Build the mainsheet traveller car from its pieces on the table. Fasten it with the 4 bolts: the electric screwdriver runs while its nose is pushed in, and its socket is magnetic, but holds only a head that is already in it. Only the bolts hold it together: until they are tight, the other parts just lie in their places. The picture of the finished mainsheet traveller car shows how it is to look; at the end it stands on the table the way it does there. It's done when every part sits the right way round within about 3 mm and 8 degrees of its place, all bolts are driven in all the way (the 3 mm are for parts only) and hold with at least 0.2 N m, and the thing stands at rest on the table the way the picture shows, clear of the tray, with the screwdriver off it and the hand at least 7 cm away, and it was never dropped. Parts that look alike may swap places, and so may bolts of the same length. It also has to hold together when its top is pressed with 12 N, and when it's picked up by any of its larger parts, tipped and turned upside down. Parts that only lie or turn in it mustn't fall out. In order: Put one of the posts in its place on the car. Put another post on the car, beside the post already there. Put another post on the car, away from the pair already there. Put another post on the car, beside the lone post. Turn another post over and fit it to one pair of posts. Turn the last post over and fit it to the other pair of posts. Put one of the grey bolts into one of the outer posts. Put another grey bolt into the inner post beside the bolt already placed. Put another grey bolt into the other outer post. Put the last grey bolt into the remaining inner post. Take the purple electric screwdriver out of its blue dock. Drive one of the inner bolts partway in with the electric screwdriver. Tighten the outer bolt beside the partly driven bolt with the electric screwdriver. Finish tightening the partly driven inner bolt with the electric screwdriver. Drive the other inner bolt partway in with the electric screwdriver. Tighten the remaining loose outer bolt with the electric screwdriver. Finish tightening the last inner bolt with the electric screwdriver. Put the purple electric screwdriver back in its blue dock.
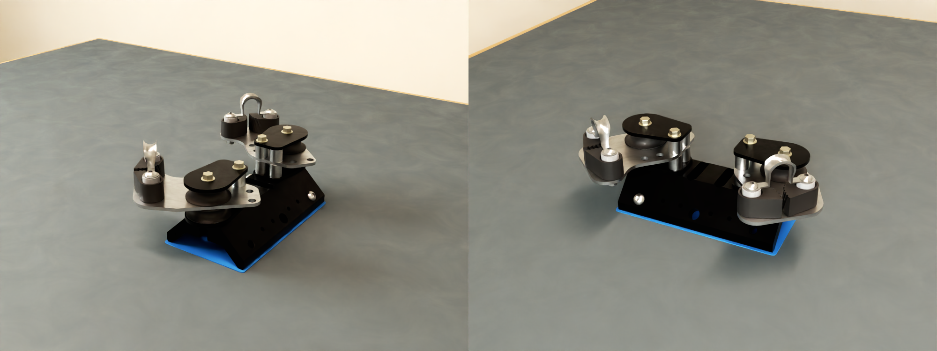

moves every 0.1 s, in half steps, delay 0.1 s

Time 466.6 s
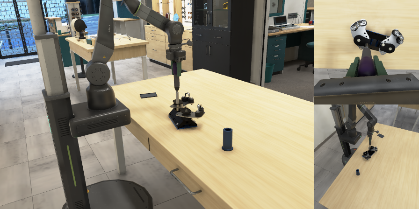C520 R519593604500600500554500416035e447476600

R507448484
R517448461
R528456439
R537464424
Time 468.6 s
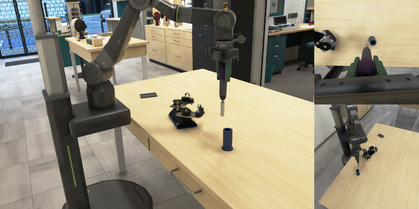C520 R564583520500600500554501416035e488500567

R515528468
R504522486
R499514498
hold
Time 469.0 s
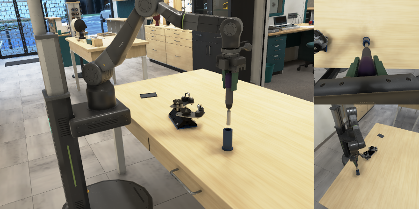C520 R567589516500600500554500416035e491504564

hold
hold
R497496500
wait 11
R497498503
R495502504
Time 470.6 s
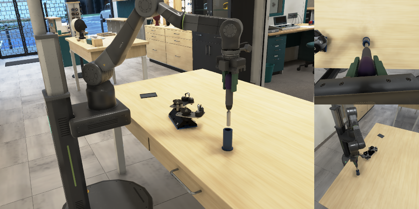C520 R567589515500600500554500416035e491504564

R493508503
R494516502
R496524501
R497534500
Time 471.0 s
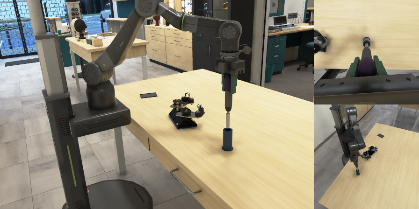C520 R566593516500600500554500416035e492505563

R497542500
R497548503
R497546503
R497540503
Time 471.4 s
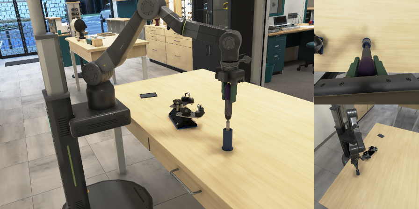C520 R566602516500600500554500416035e494507563

R497534503
R497526503
R497520503
R498514501
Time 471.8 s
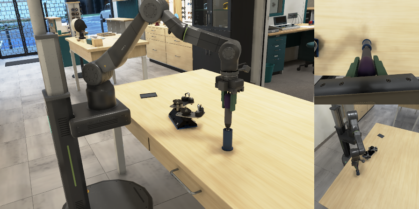C520 R566611516500600500554500416035e497511562

R498510501
R497506500
R497504500
R497504500
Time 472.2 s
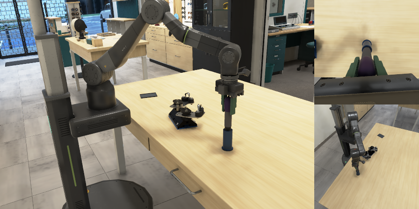C520 R566614516500600500554500416035e497512561

hold
R497498503
hold
hold
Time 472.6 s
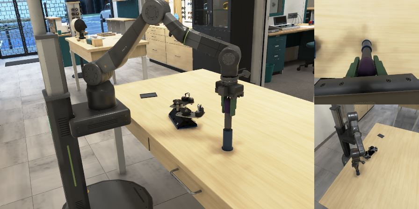C520 R566615516500600500554500416035e498512561

hold
hold
R498498501502500499523
hold
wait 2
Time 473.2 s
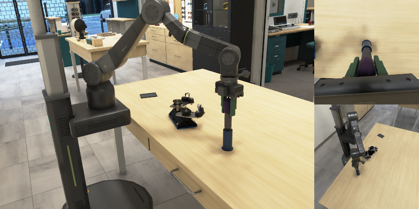C520 R566615516500600500554500416047e498512561

hold
hold
R496494501
R496486501
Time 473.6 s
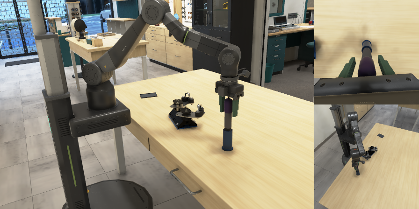C520 R566615516500600500554500416058e498512561

R496472501
R497456503
R496440501
R496428501
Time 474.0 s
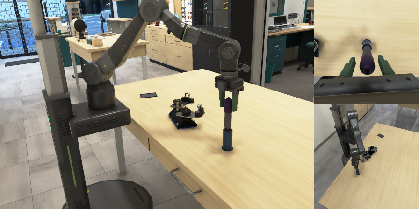C520 R566606516501600500554500416058e495508562

R496428501
R497436500
R497452500
R498468501
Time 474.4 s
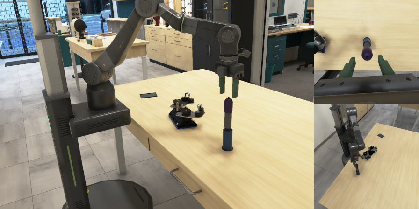C520 R566592516501600500554500416058e491504564

R498482501
R498490501
hold
hold
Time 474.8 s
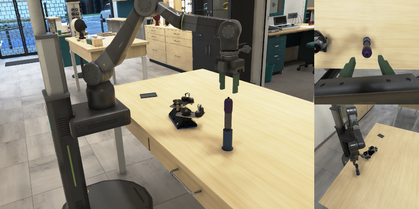C520 R566590516500600500554500416058e491504564

hold
hold
hold
hold
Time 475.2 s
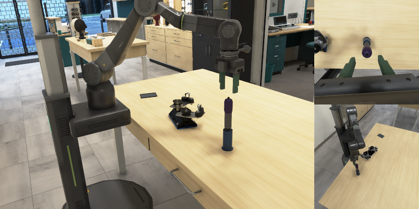C520 R566590516500600500554500416058e491504564

hold
hold
hold
hold
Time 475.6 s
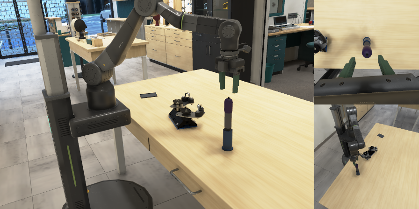C520 R566590516500600500554500416058e491504564

done
